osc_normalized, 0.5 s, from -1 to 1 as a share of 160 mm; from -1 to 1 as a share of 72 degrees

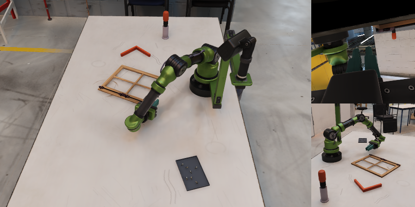R 266 185 55, -40 -89 -23, 91 -42 0, 11. Camera 219 1229 1043, 3 -72 -69, -100 -4 -1

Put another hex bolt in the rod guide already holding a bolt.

[-0.028, 0.021, 0.002, 0.000, 0.000, 0.000, 0.76]
